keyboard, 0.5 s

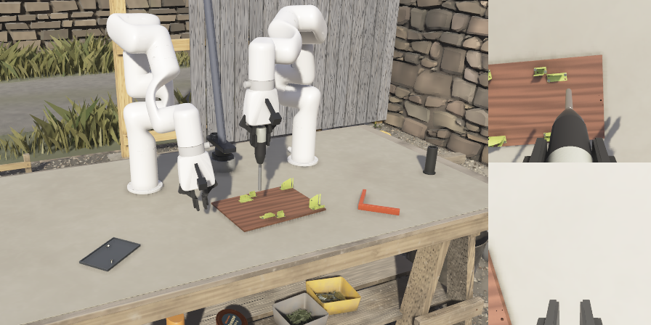R -125 669 1414, 14 99 -8, -95 11 -28, 16. L 52 490 1480, 0 100 -1, -91 0 -42, 34. Camera 765, 0 36 93, 100 -1 0

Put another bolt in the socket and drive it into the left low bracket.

R> a92 s55 k1 e37 j9 L> r4 w23 x14
